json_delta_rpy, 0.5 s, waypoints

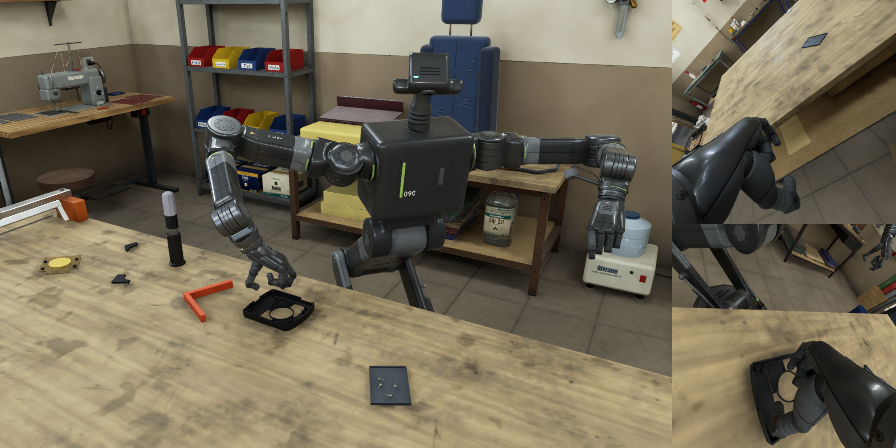R 258 -473 50, -1 -14 -99, 6 99 -14, 33, tips 15 14 110, 16 79 109, 6 43 74, -10 40 66, -21 39 59. L 471 284 133, 0 0 -100, -71 71 0, 31, tips 16 -15 108, 16 -79 108, 6 -44 74, -10 -40 66, -21 -39 59. Base. Camera 1474 -632 734, -89 24 -39, 27 96 -2

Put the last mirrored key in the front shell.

{"right": {"position": {"x": 7.0, "y": 4.5, "z": 0.4}, "grip": 0.32, "thumb": {"thumb_x": 0.3, "thumb_y": 1.0, "thumb_z": -2.0}, "index": {"index_x": -0.2, "index_y": 0.5, "index_z": -0.6}, "middle": {"middle_x": 0.0, "middle_y": 0.1, "middle_z": 0.7}, "ring": {"ring_x": 0.0, "ring_y": 0.0, "ring_z": -0.3}, "little": {"little_x": -0.1, "little_y": 0.0, "little_z": -0.5}}, "left": {"position": {"x": -0.1, "y": -0.1, "z": 0.1}, "grip": 0.33, "thumb": {"thumb_x": 0.0, "thumb_y": 0.1, "thumb_z": 0.1}, "index": {"index_x": -0.3, "index_y": -0.1, "index_z": 0.0}, "middle": {"middle_x": 0.0, "middle_y": 0.0, "middle_z": 0.1}, "ring": {"ring_x": 0.0, "ring_y": 0.0, "ring_z": -0.4}, "little": {"little_x": 0.1, "little_y": 0.0, "little_z": 0.1}}, "base": {"forward": 0.2, "left": 0.1, "turn_left": 0.0}}
